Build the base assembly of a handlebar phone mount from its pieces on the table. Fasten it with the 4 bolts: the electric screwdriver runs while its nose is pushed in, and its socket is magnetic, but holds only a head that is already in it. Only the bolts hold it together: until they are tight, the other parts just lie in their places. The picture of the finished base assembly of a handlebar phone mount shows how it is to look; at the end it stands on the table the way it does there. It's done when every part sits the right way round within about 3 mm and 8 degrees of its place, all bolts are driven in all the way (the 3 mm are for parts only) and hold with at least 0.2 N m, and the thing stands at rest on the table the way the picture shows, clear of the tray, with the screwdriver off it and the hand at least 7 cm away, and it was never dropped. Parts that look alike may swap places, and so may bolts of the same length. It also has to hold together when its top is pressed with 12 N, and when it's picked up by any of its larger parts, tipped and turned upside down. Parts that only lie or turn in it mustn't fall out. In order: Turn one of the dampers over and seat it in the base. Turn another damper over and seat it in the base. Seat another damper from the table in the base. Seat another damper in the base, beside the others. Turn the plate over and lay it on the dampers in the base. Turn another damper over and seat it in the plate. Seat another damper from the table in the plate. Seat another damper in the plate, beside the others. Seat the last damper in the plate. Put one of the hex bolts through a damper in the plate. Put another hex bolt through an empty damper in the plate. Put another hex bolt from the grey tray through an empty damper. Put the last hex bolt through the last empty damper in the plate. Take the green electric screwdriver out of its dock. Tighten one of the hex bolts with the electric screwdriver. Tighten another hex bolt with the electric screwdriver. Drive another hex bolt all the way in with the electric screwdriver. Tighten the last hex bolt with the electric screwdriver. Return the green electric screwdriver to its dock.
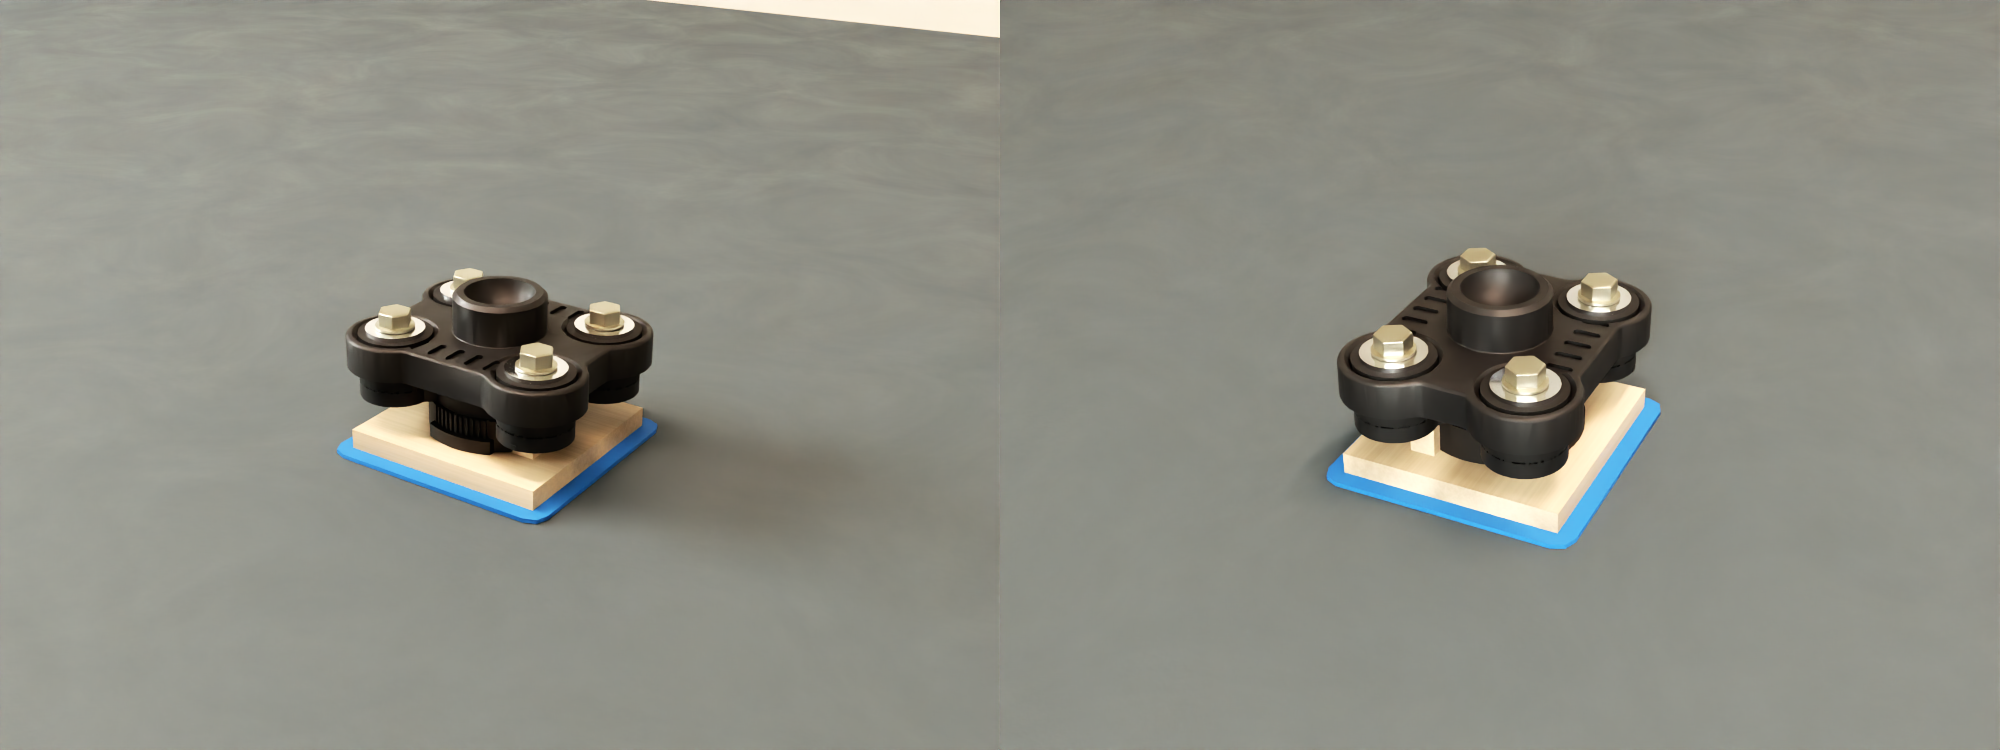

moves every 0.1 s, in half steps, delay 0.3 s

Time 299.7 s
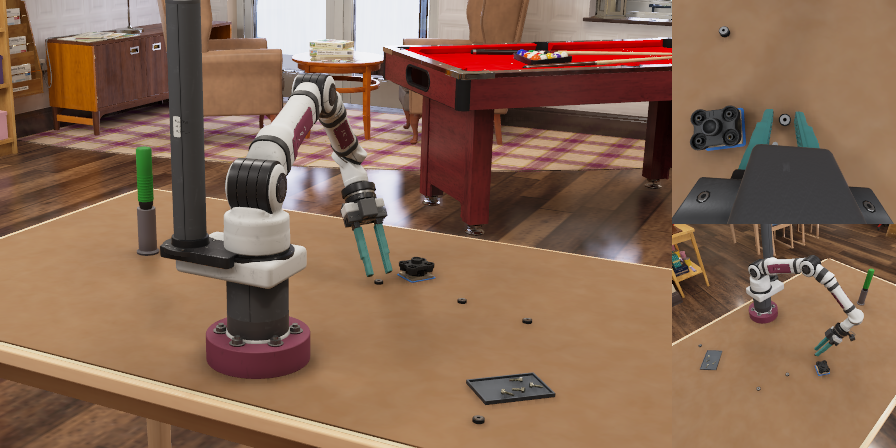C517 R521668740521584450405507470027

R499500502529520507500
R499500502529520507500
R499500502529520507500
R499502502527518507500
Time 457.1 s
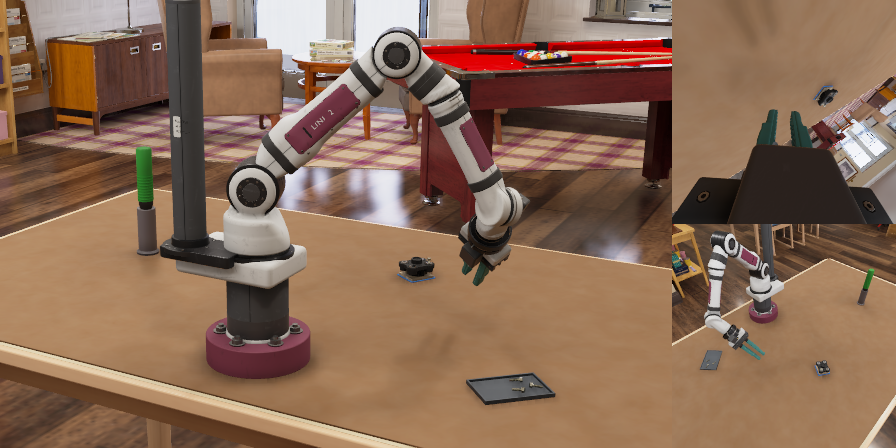C517 R558653682496570572435444551016

R515506440474526515500
R514506437474526515500
R514506437476526515500
R514510439476526515500
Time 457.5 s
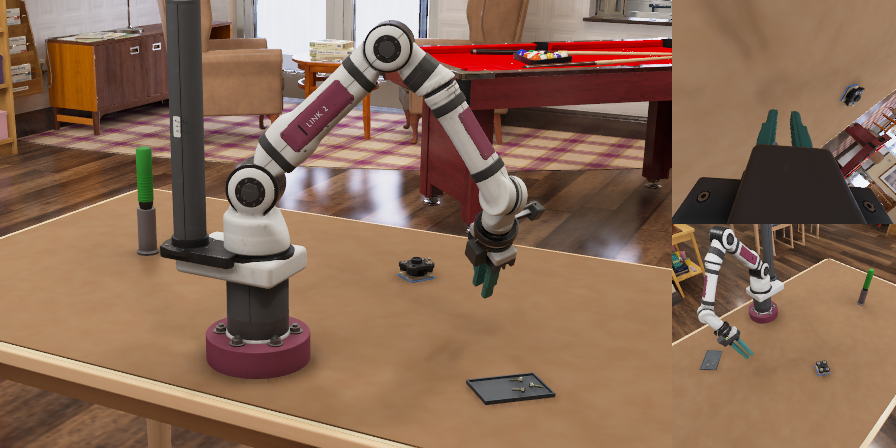C517 R561653669500581559453448571016

R513512441476526515500
R513514441476526515500
R515516440474526515500
R515516440474526515500
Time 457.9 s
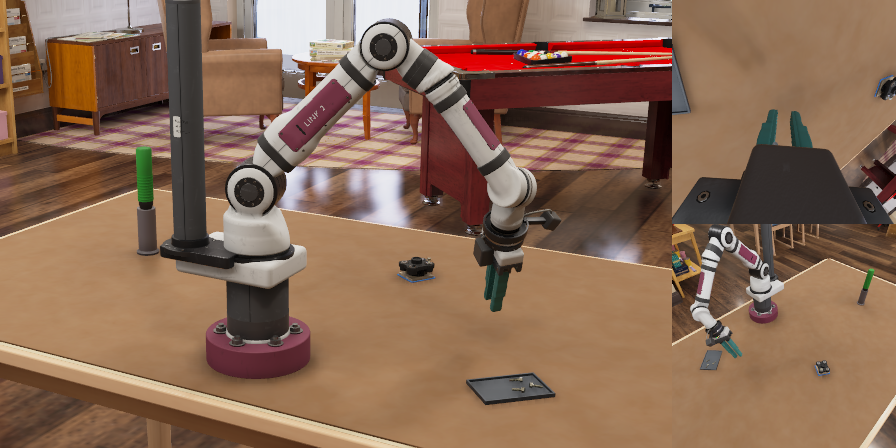C517 R563655656500590545474457586016

R514516439476526515500
R514518437476526515500
R515522435474526515500
R514526439476524515500
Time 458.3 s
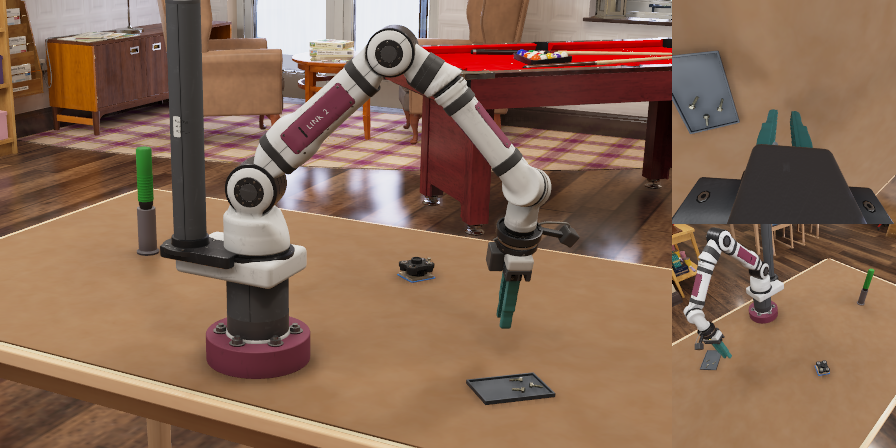C517 R565657644496596529496471596016

R512528445479522514500
R510530455482520511500
R510530463485516508500
R506528477488510504500
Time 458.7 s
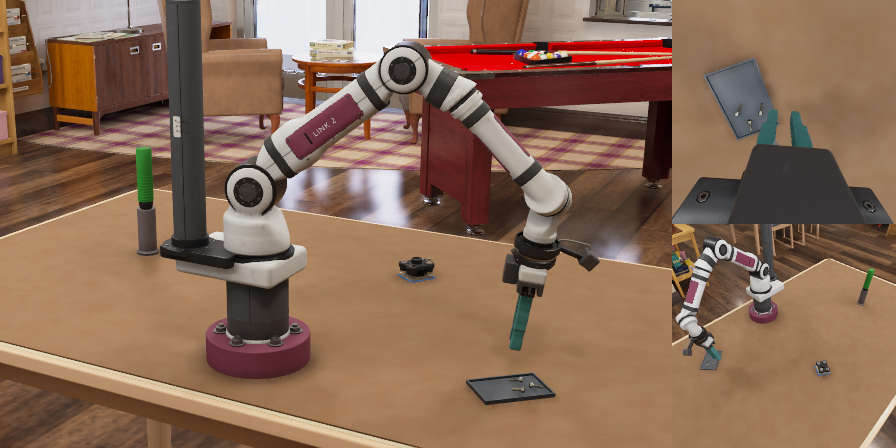C517 R567661631489598515516487598016

R502524488493504502500
R501516496496502501500
R501506498
hold
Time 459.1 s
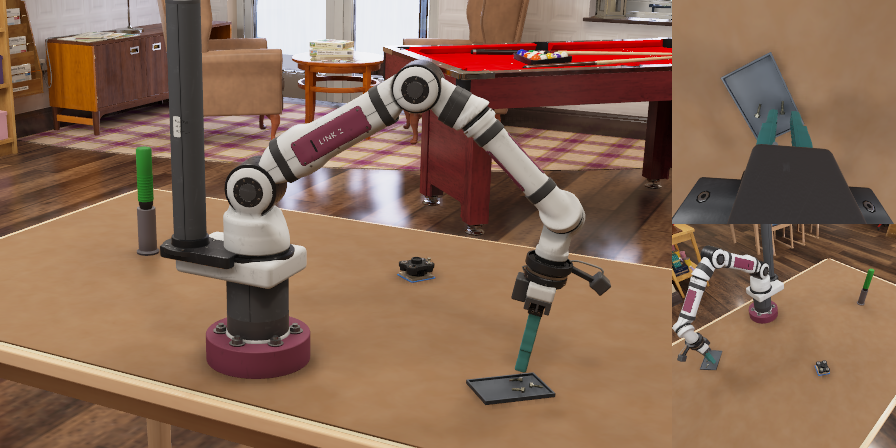C517 R569667625485599507526498597016

hold
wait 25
R500504500500496500500
R502510501500490500500
R502516501500490500500
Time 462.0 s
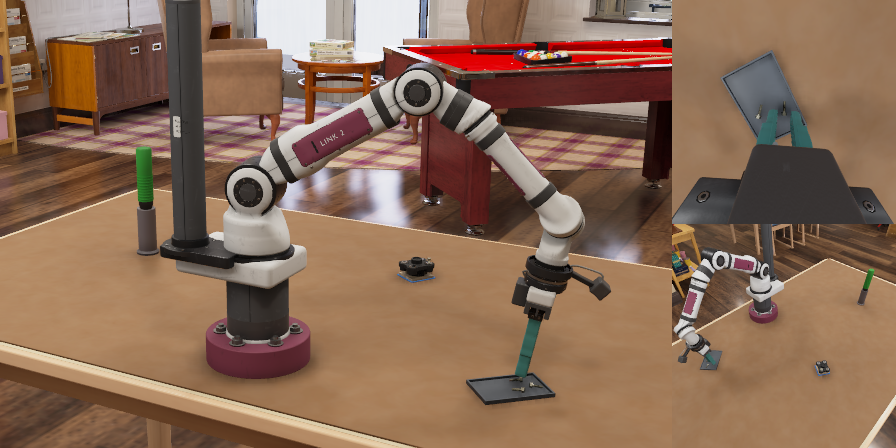C517 R569668625485599505526499596016

R502516501500494500500
R500514500
hold
hold
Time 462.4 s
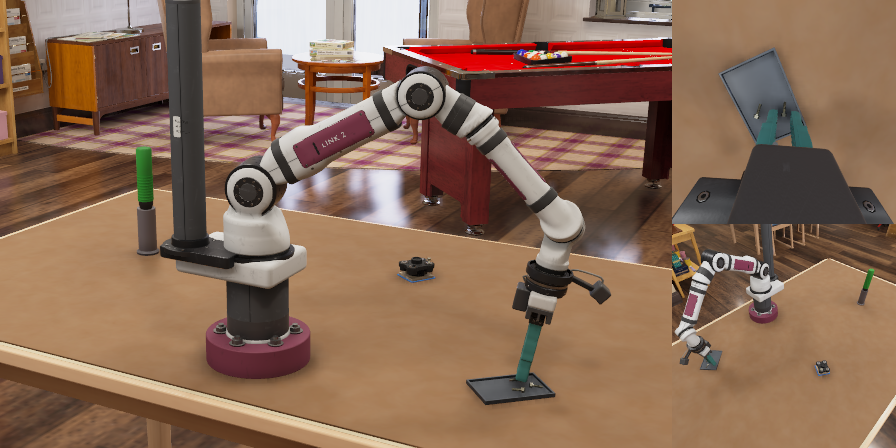C517 R569671625484599505521499598016

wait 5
R501500498500500500484
hold
hold
hold
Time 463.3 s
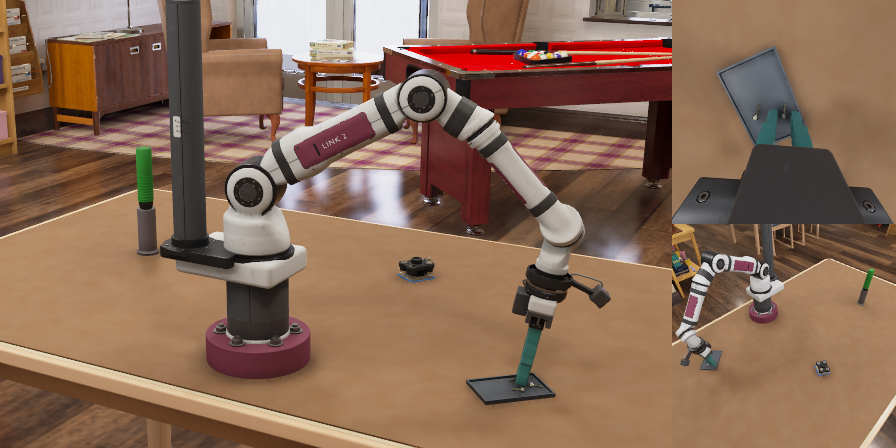C517 R569672625484599505520499598016

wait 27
R501490503
R501474503
R498458512503496497500
R492446531509488492500
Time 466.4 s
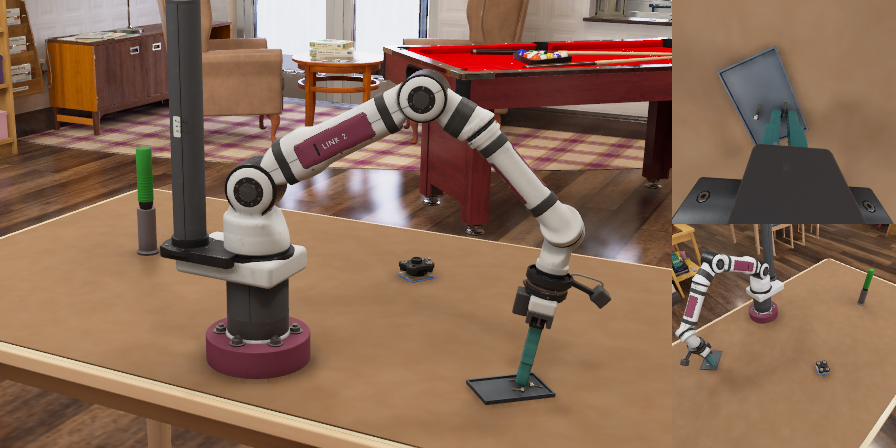C517 R569672625484599505520499598008

R485446552514482488500
R482454568518476485500
R483464577518474483500
R485472579521474482500
